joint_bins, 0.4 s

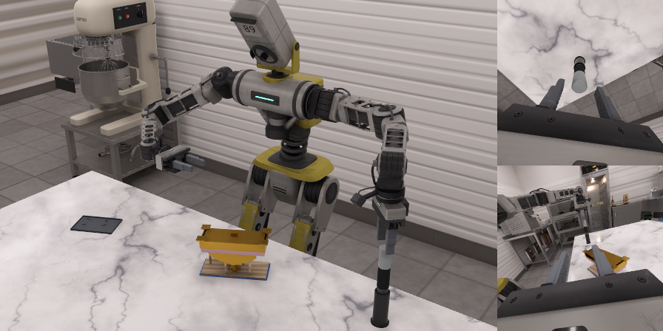R joints 46 52 -61 104 -25 44 -92, 410 -43 260, 0 100 0, 100 0 0, 44. L joints 111 66 -120 44 -77 89 -69, 437 622 242, 0 0 -100, -71 -71 0, 58. Torso joints 415. Base. Camera 1642 1181 1031, -71 -58 -41, -63 78 -2

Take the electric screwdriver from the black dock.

128 128 128 128 128 128 128 102 95 130 131 129 139 100 127 134 128 128 128 128
